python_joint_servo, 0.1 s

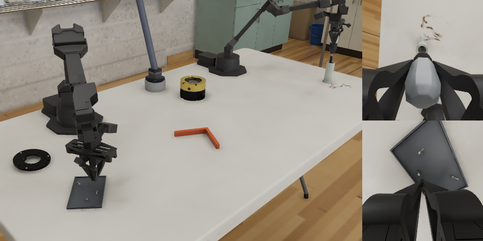R joints -25 26 87 4 65 -137, 488 -657 48, 5 4 -100, -93 -35 -6, 2. L joints -28 36 39 0 104 -14, 516 716 209, 1 1 -100, 25 -97 -1, 33. Camera 1310 -1138 703, -63 63 -45, 70 71 2
right.servo_j([-0.436, 0.459, 1.520, 0.061, 1.138, -2.392])
right.gripper.move(0.002)
left.servo_j([-0.493, 0.631, 0.678, -0.003, 1.817, -0.243])
left.gripper.move(0.033)

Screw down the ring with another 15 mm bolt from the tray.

right.servo_j([-0.365, 0.459, 1.520, 0.119, 1.123, -2.127])
right.gripper.move(0.000)
left.servo_j([-0.487, 0.593, 0.626, -0.001, 1.858, -0.251])
left.gripper.move(0.029)
